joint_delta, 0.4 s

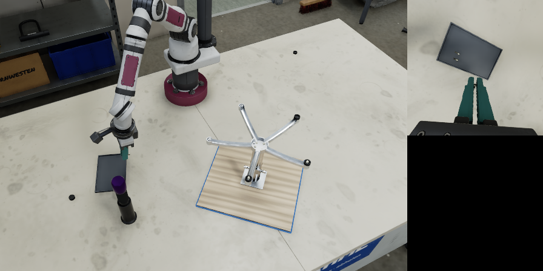R joints 46 42 97 -30 54 -139, 254 -328 64, -18 -8 -98, -98 0 18, 5. Camera 1041 -421 1014, -59 28 -75, 43 90 0

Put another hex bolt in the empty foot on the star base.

R306433549308620629495
